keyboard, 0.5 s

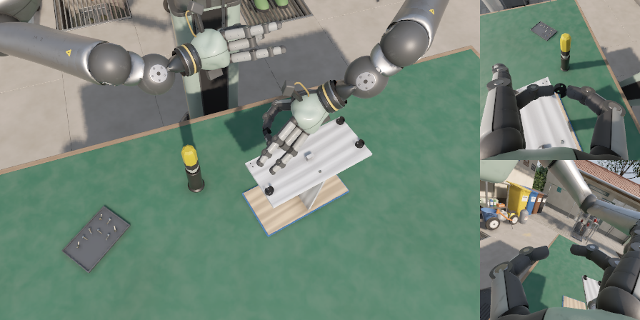R 39 485 588, 82 0 57, 50 -47 -73, 30, tips 0 -25 129, 23 102 129, 0 23 131, -23 102 129. L 66 615 411, -75 65 -11, -5 10 99, 16, tips 0 18 129, 23 -86 142, 0 -15 130, -23 -82 143. Base. Camera 1634, 2 87 49, 100 -2 0

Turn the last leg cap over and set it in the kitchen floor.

R> a1 L> a19 f26 s27 k6 e20 l28 x15
